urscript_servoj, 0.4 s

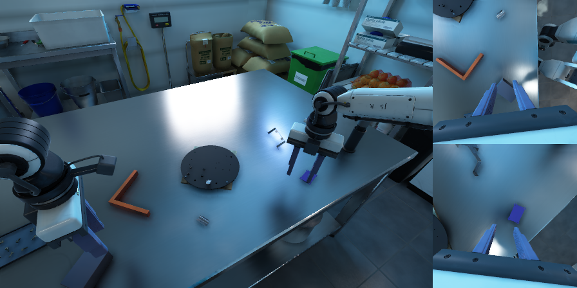R joints 99 31 -124 66 -69 67 -121, 571 -263 812, -2 1 -100, -50 -87 0, 50. L joints 92 65 -96 131 -92 86 6, 340 249 878, 1 0 -100, -87 -50 -1, 46. Torso joints 329. Base. Head 0 41. Camera 154 0 1306, 75 0 -66, 0 -100 0
servoj([1.7195, 0.5369, -2.1628, 1.1599, -1.2086, 1.1720, -2.1119]) # right
rq_move(156) # right
servoj([1.5994, 1.1372, -1.6673, 2.2877, -1.6115, 1.5096, 0.1046]) # left
rq_move(164) # left
set_torso([0.329])
set_base([0.000, 0.000, 0.0000])
set_head([0.0012, 0.7225])

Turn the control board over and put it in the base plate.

servoj([1.6632, 0.5294, -2.1620, 0.9803, -1.1809, 1.1877, -2.0346]) # right
set_base([0.000, 0.000, -0.0001])
set_head([0.0031, 0.7223])
